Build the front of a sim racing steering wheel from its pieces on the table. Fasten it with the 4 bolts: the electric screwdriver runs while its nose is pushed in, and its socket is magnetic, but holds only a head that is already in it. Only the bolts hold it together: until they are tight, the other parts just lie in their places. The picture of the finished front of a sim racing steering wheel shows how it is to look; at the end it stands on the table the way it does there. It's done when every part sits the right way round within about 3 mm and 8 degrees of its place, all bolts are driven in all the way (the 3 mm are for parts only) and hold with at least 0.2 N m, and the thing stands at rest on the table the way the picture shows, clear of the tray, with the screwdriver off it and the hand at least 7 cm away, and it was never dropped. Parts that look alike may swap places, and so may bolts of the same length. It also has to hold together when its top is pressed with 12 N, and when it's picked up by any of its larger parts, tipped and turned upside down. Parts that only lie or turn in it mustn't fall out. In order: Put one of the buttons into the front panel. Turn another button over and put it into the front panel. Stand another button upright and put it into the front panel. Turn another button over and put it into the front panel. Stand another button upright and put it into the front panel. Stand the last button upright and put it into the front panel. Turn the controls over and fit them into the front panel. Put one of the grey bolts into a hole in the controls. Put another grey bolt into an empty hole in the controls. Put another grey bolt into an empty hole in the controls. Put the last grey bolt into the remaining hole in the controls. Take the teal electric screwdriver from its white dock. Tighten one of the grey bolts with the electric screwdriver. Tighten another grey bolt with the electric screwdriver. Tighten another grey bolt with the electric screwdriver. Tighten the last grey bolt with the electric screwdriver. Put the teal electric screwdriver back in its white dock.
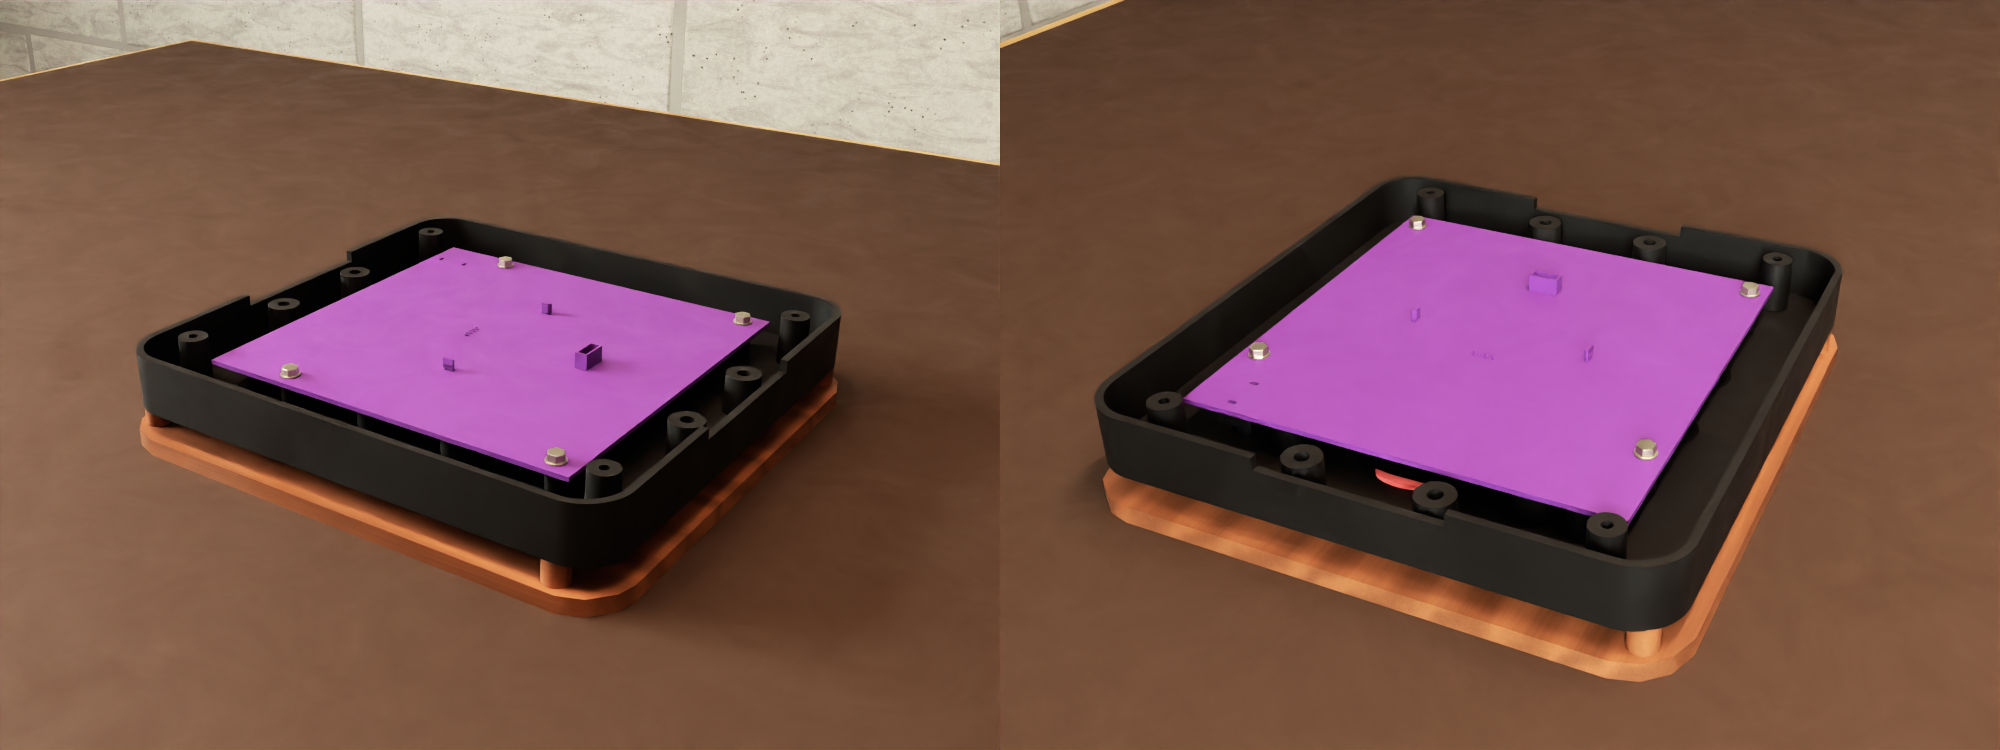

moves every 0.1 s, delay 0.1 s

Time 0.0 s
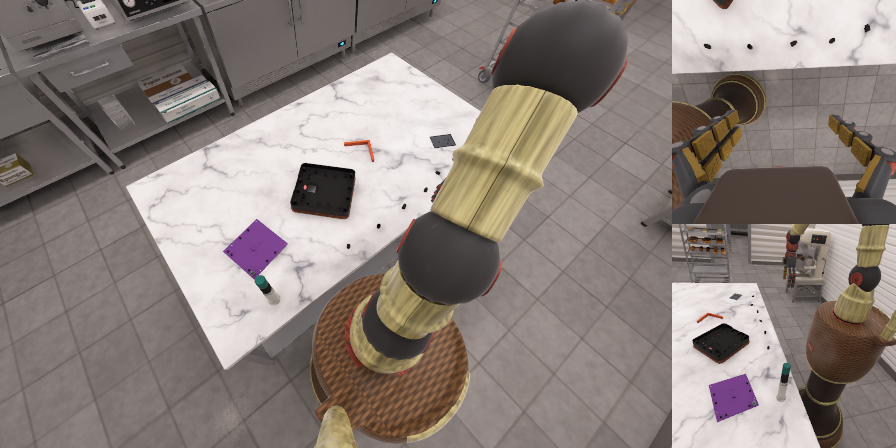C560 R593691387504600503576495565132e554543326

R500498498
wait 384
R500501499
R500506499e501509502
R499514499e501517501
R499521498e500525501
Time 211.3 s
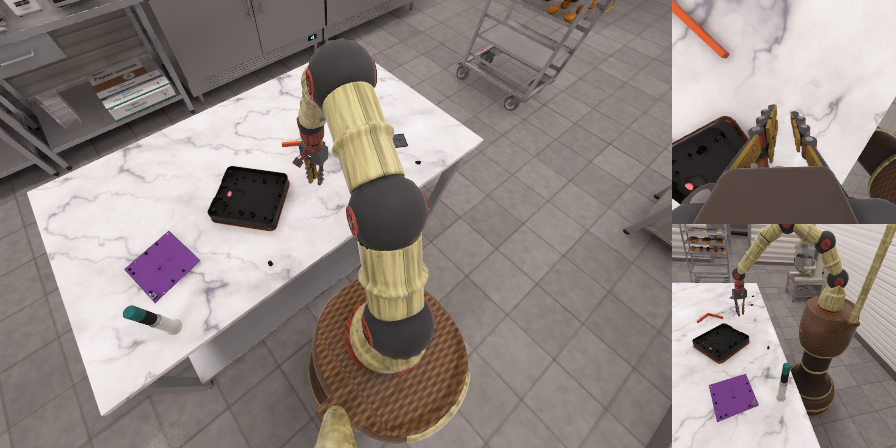C560 R479721424504600497584495446022e502570359

R483494463500504500500
R479491455500504500500
R476490452500505500500
R475491451500505500500
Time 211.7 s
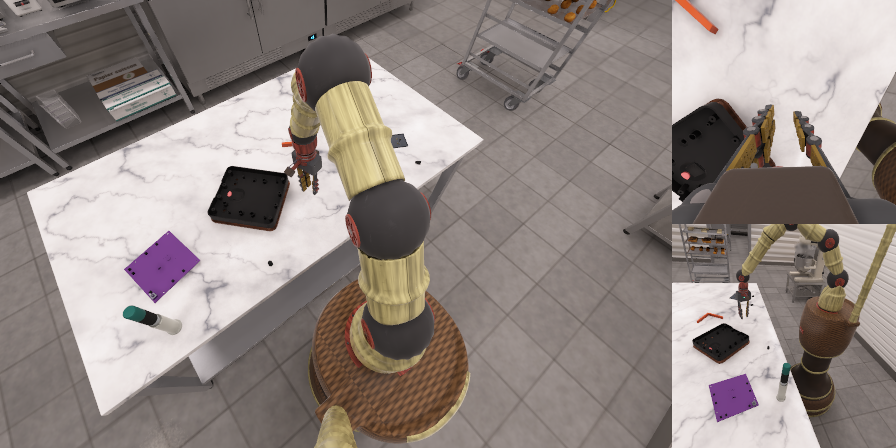C560 R473719411504600497581495442031e498564352

R474492452500505500500
R475492452500505500500
R477492451499505500500
R478493450499505501500
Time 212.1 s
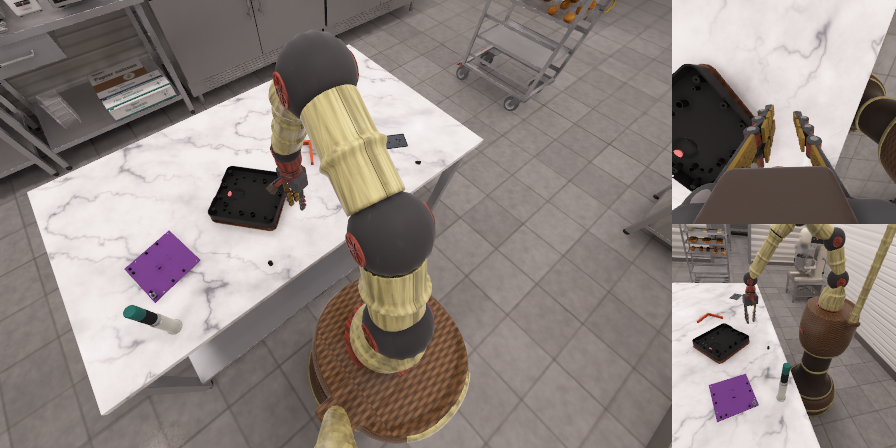C560 R463717392504600498577496436031e493558341

R478495449499505501500
R477498450499505501500
R476500451499504501500
R476504452499505500500
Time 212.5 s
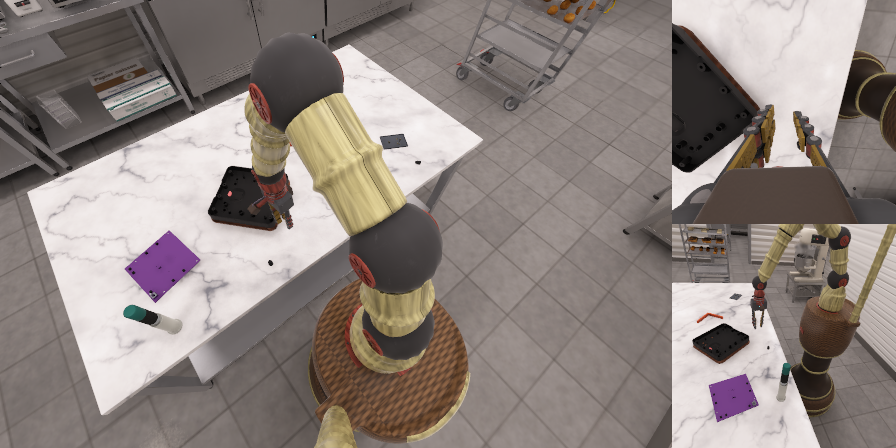C560 R453715373503600498572496431031e488553331

R476507453499505500500
R478512456499505501500
R480516461499504501500
R485520471499503501500
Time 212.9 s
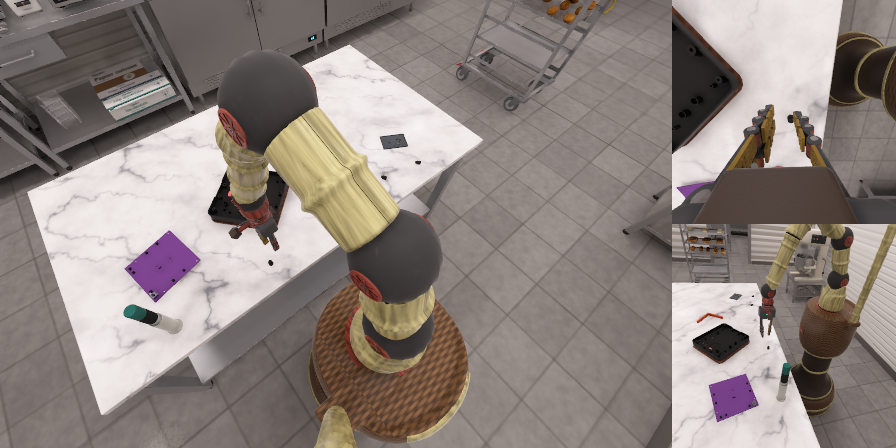C560 R444718354504600497568496426031e481553322

R489519481499502501500
R495515491
R498509497
R501504499
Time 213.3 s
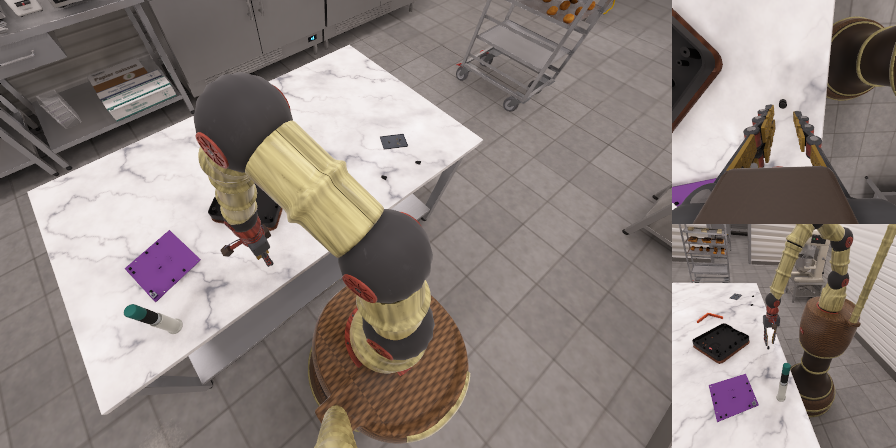C560 R439725346503600497565495424031e474558321

hold
hold
hold
hold
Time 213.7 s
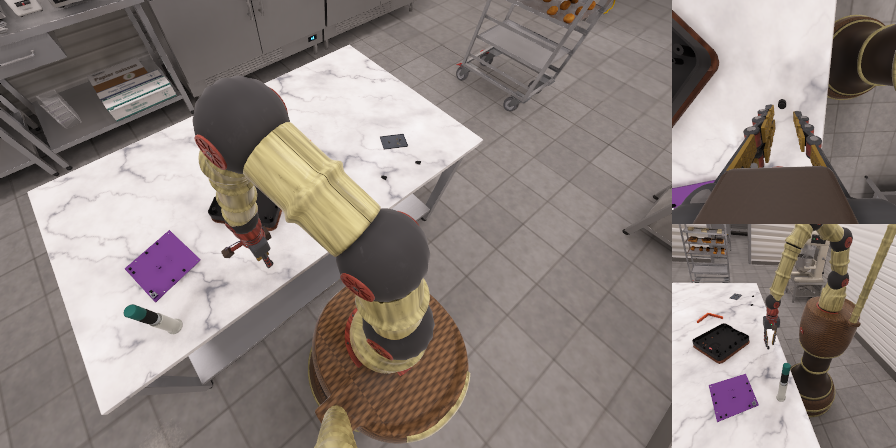C560 R439727345503600496565495424031e473559321

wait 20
R501500500
R501502501
R502507501500501500500
R502511502
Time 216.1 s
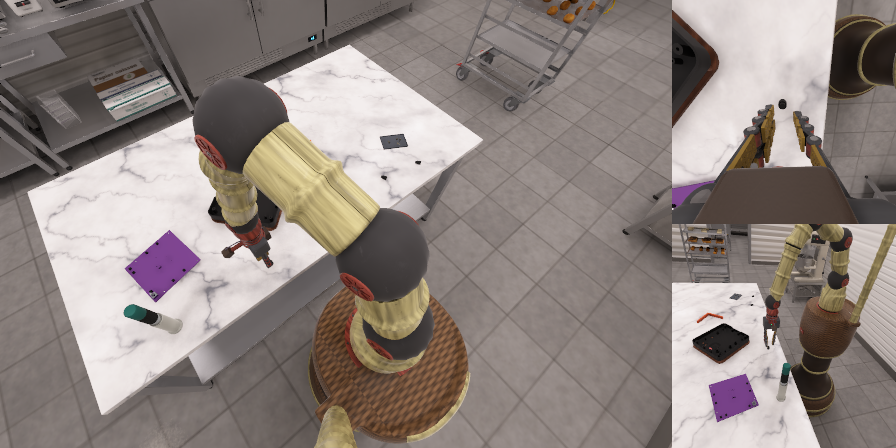C560 R438728345503600496565495424031e473559322

R502515501
R502516501501500501479
R502513501
R502508501
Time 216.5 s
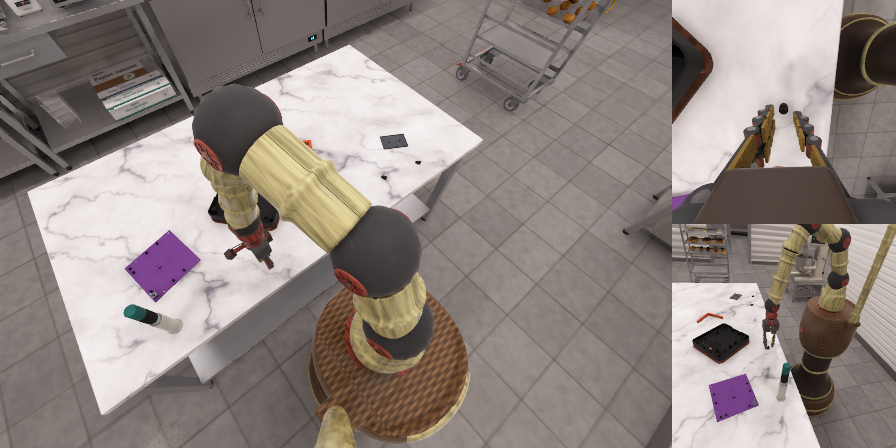C560 R439733346503600496565495424031e470564324

R501502501500500500500
hold
hold
hold
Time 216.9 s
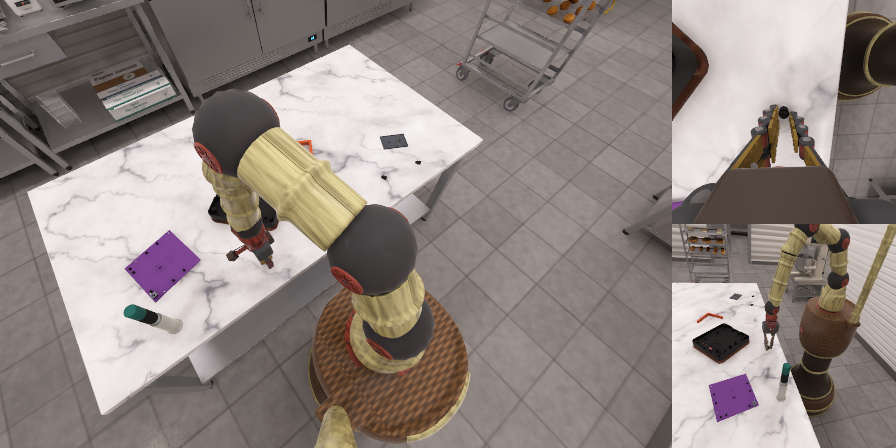C560 R439736346503600497564496424016e469566325

hold
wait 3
R501499500500500500492
hold
R501498500500500501500
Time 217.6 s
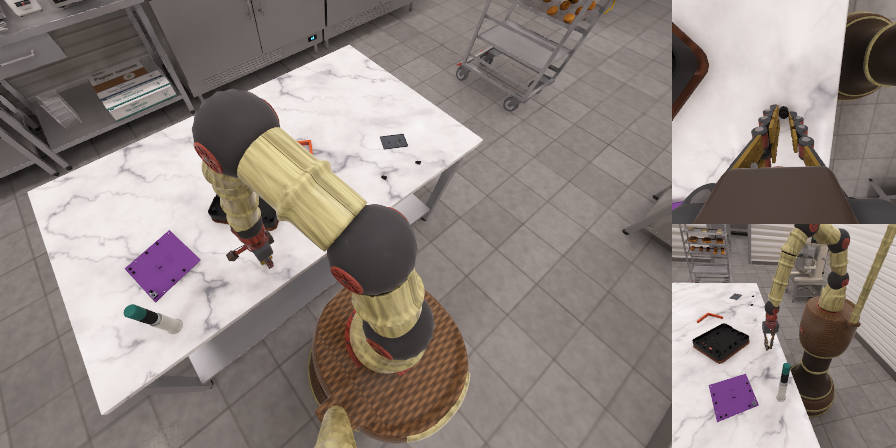C560 R439736346503600497564496424015e469566325

R501496500499500502500
R502495500496500504500
R503494501494500508500
R504495502491500511500
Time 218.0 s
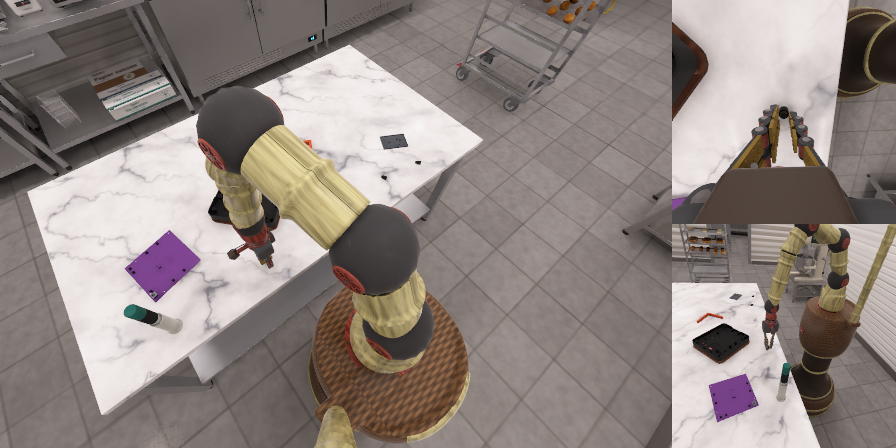C560 R439735346499600494565495424015e470565326

R505495502489500514500
R504496502487500516500
R503497502487500517500
R503498502487500517500
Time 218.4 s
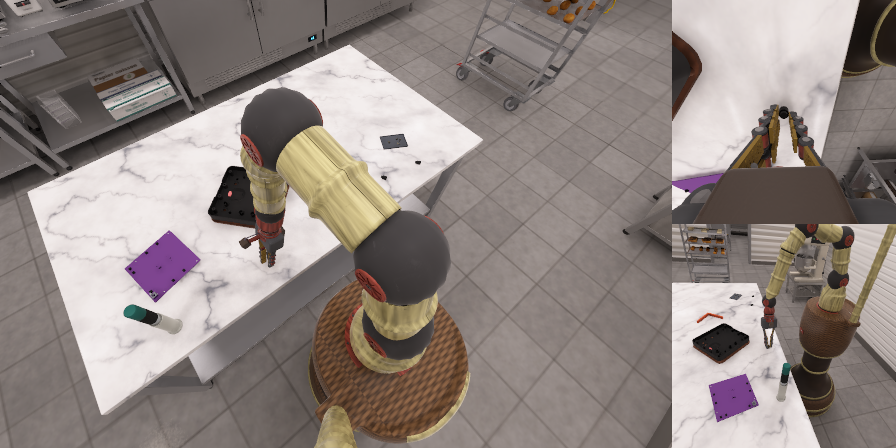C560 R439734347481596479566496425015e482568329

R503499502487500517500
R503499502488501516500
R504500501488501516500
R504500501487500516500
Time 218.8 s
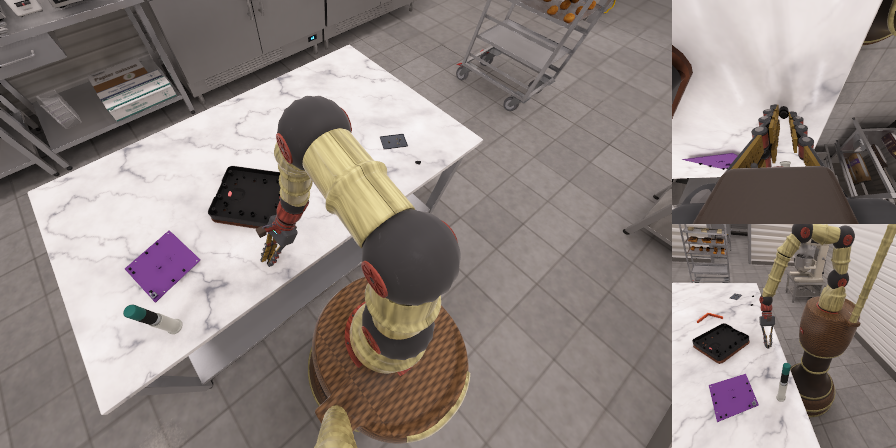C560 R440733347461584463566498425015e492576336

R504501501487500517500
R504501502488500516500
R504502502489500515500
R503501501491500512500
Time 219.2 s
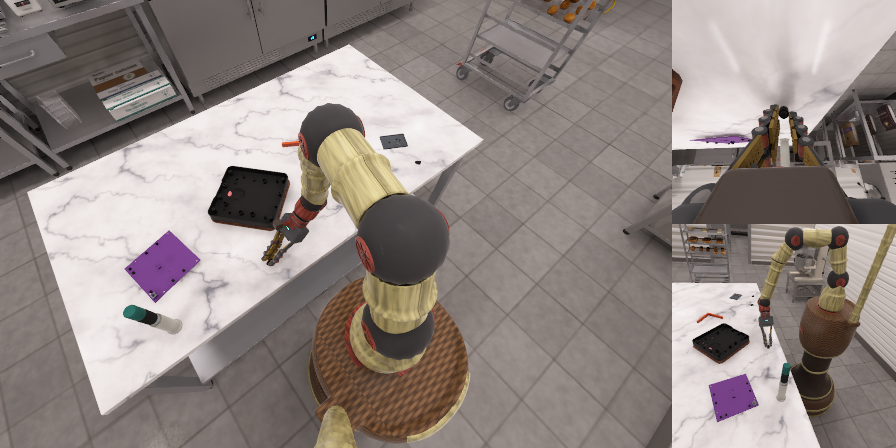C560 R440733348444566450566500425015e498587346

R503501499493500508500
R502500498497501504500
hold
R500499498500500500500
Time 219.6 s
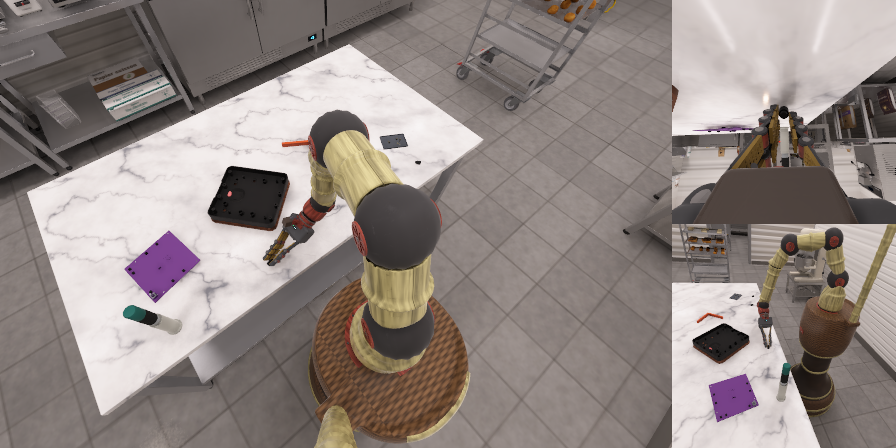C560 R441733348438556445566500425015e501596352

hold
hold
R500498500500500500514
R501498499500500500509
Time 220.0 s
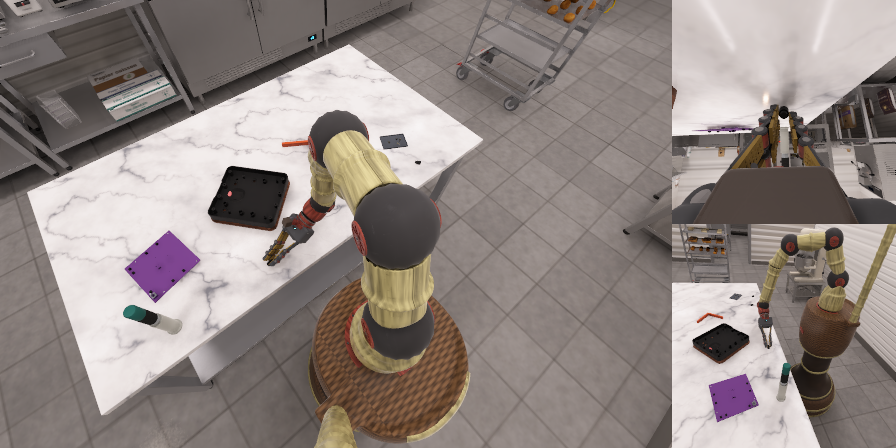C560 R441734348438556445566500425015e501596352

R501498499
hold
hold
hold
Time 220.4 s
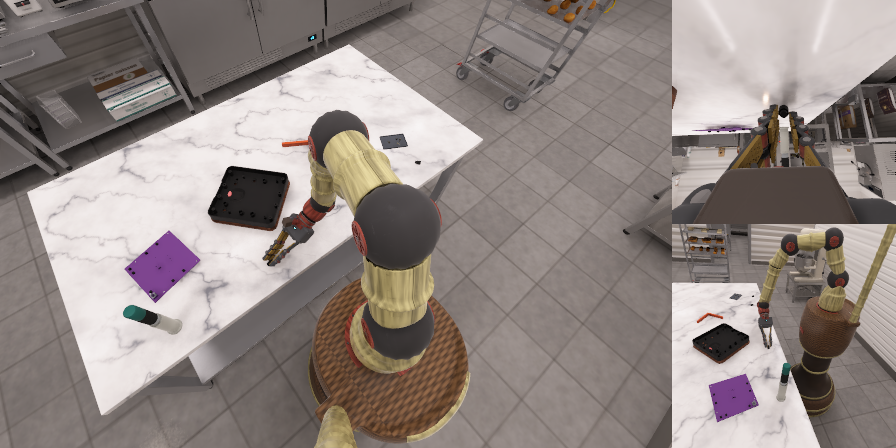C560 R441733348438556445566500425021e501596352

hold
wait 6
R500499499500500500506
R500497499
R500495500501500499500
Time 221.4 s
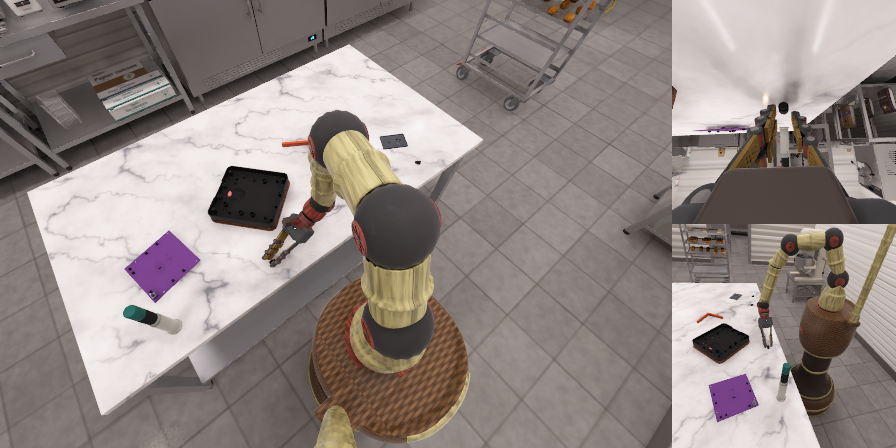C560 R441734348438556445566500425024e501596352

R500491500504500496500
R500488500507500492500
R499487499510500488500
R499488499511500485500
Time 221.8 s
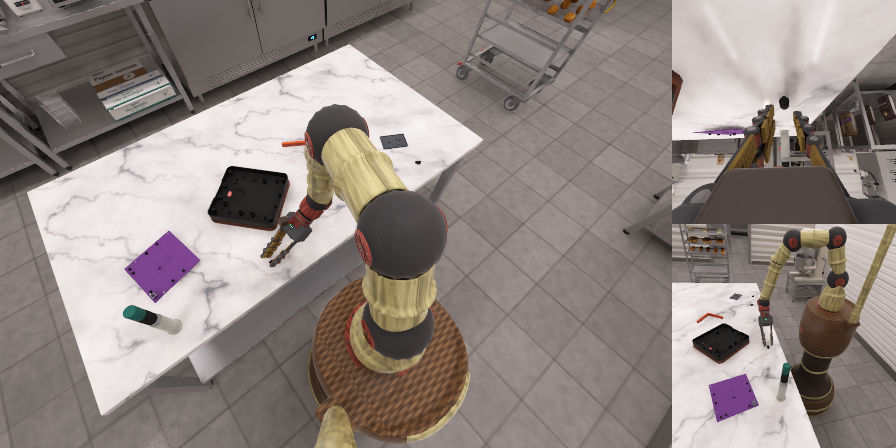C560 R441731348441562448566500425031e500590348

R499489498512500484500
R499489498512499484500
R500489497512499484500
R499489498513500485500
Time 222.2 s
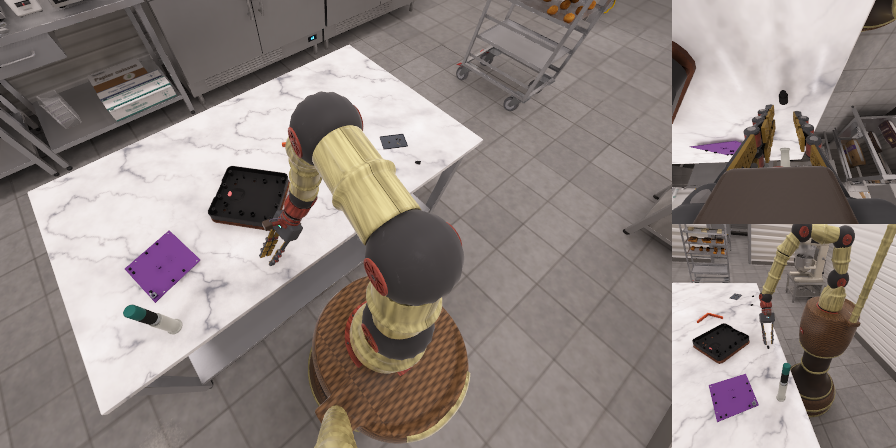C560 R441728348458582461566498425030e496576338

R499489498513500485500
R498490497512500484500e481478478
R497491497512499484500
R496493497512499484500
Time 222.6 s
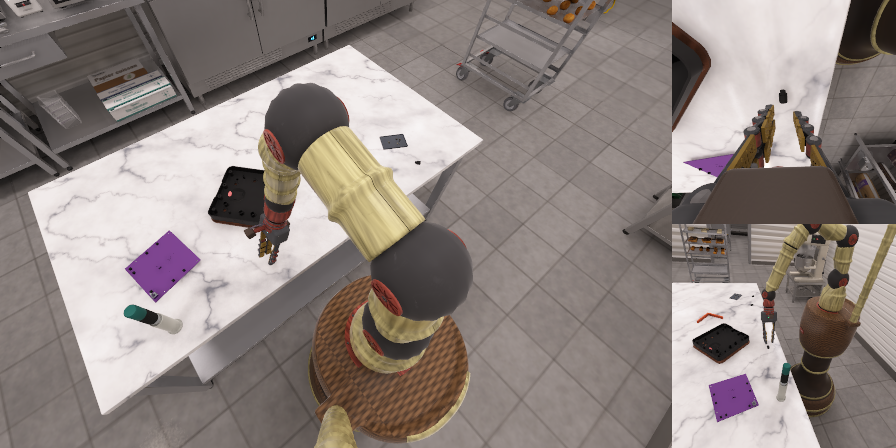C560 R440726347477595477565497424030e491566327

R497497496512500484500
R496499496511500485500
R497503496511500486500
R498507497511500486500
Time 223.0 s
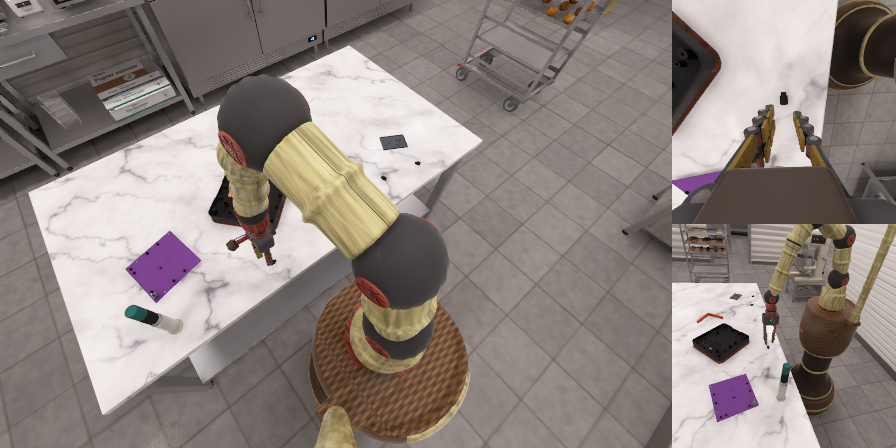C560 R439725346498600492565496424030e479559322

R500510498511500487500
R501512500509500489500
R502512501506500492500
R503509501
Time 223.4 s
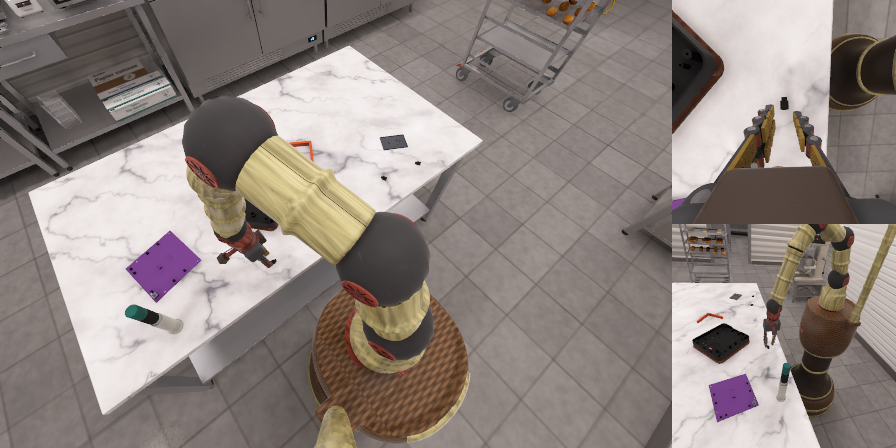C560 R439730346514599506564495423030e470562318

R502505501
hold
hold
hold
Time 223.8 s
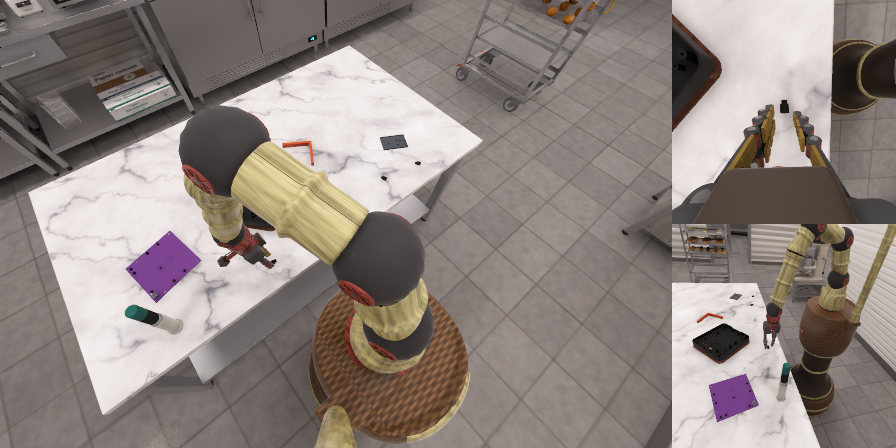C560 R439733346516598507564495423030e467566317

hold
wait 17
R501500500
R501503501500501500500
R502506501500502500500
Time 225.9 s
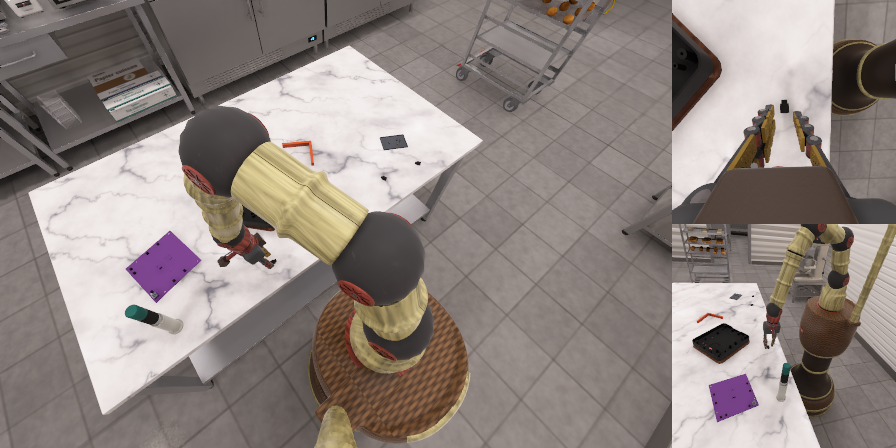C560 R439733346516598507564495423030e467566318

R503509500500503500500
R503510499501503500500
R502510499501502500479
R501507499
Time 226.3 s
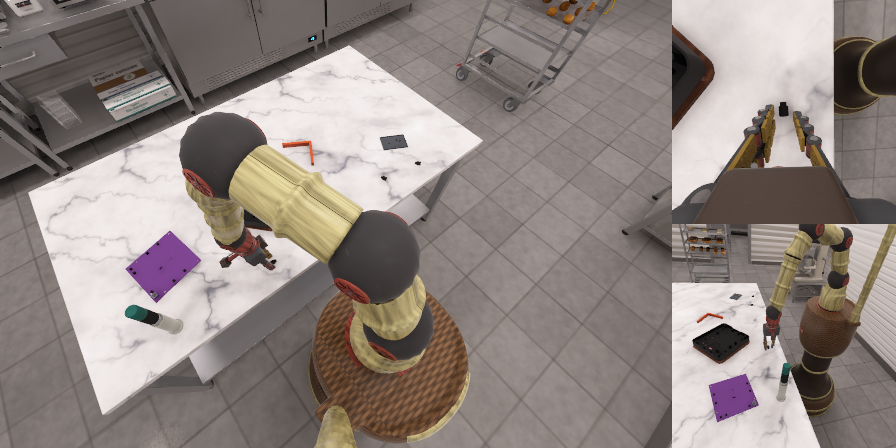C560 R439737346517598507561495421030e465569319

R501505499
hold
hold
hold
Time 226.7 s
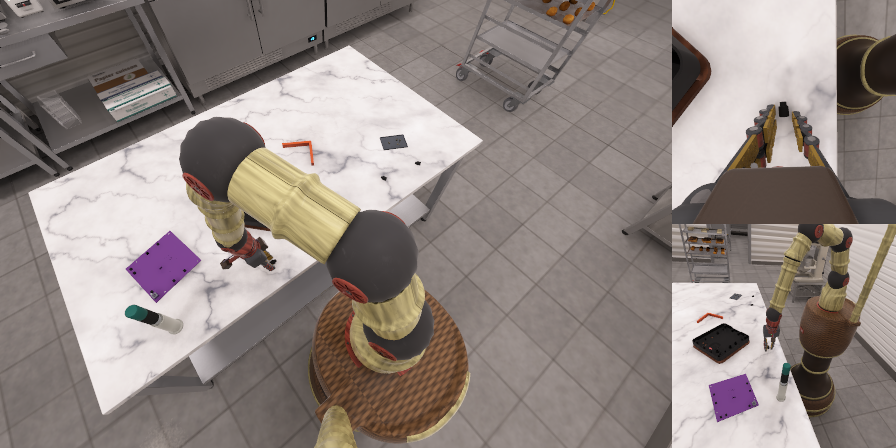C560 R439739346517598507561496421022e464571319

hold
hold
hold
hold
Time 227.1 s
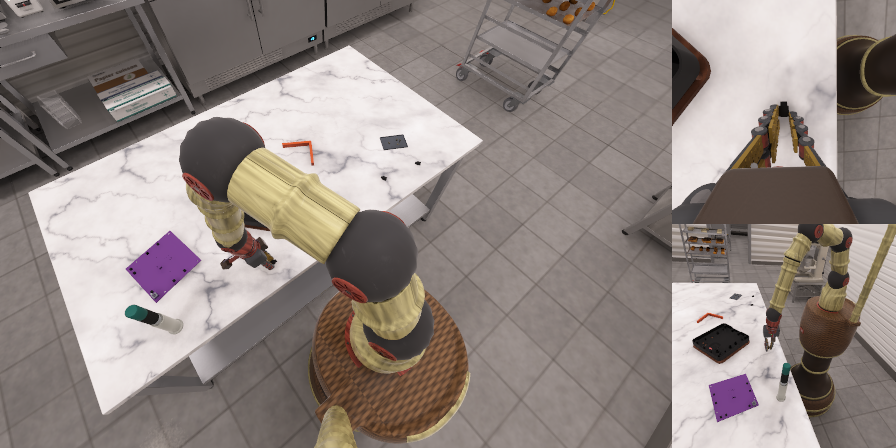C560 R439739346517598507561495421016e464571319

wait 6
R501498500
R501496500499500501500
R501492501498500502500
R502487501496499504500
R502484502493499506500
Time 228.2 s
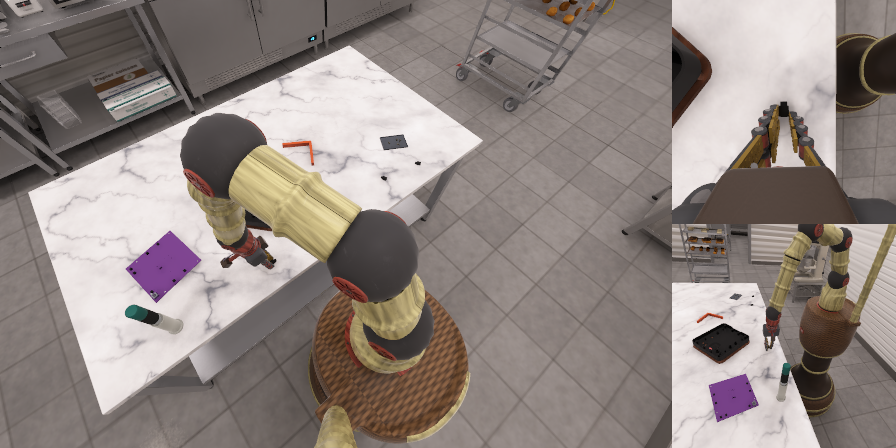C560 R439738347515599505561495421016e465570320

R501484504489498509500
R500485506487497510500
R500486508486497512500
R500486510485497513500
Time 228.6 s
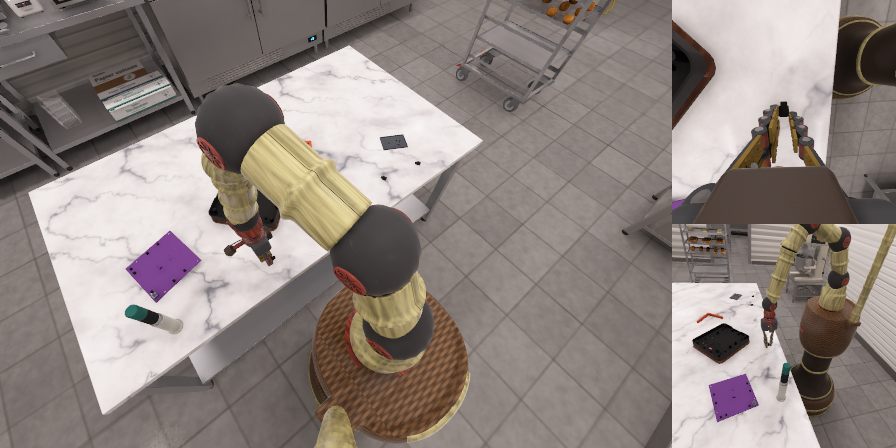C560 R439732348504600492564491424016e471564325

R500487511485497515500
R499488512485497515500
R500490513485497515500
R500493513485497515500
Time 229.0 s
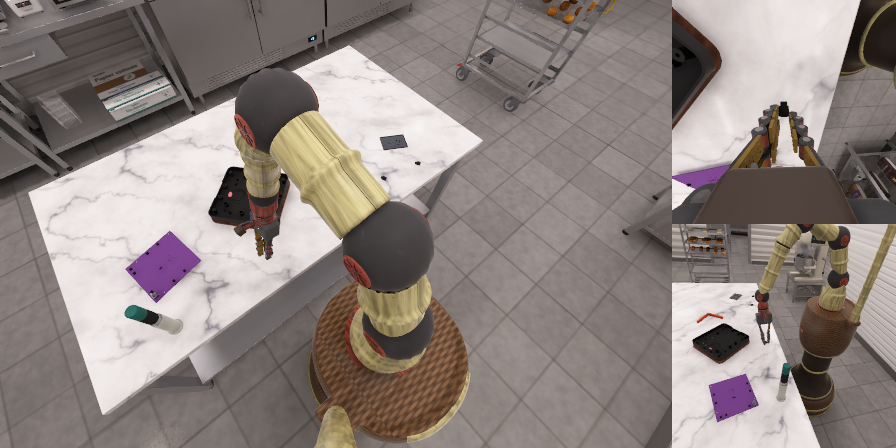C560 R438727352486595472569489429016e481564333

R500495514486497515500
R500496514486497515500
R501498515486497515500
R502500515486497516500
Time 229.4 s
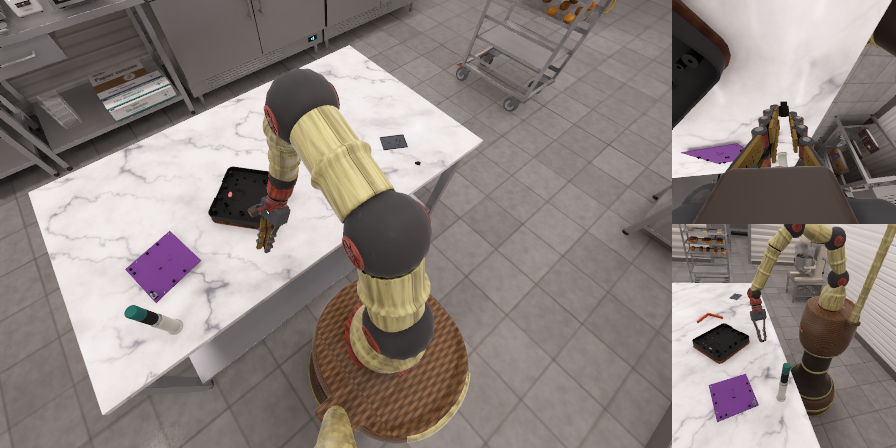C560 R437724357469583453574490434016e487572345

R503503515487498516500
R502505513487498515500
R501507511487498515500
R501508509487498515500
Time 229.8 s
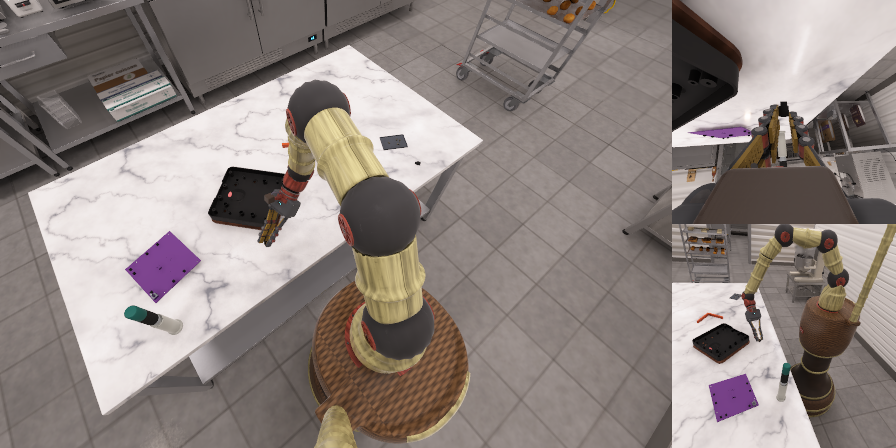C560 R437725362456565438579494438016e492585358

R501510507487499515500
R500511505488500515500
R500512502491500512500
R499511501494500508500
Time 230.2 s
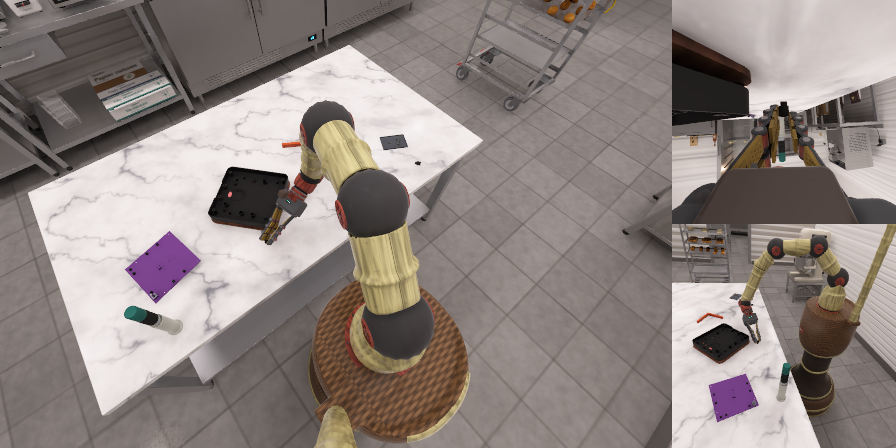C560 R437729365446543427580500440016e495604368

R499508500497500504500
R499506499
hold
R500500499
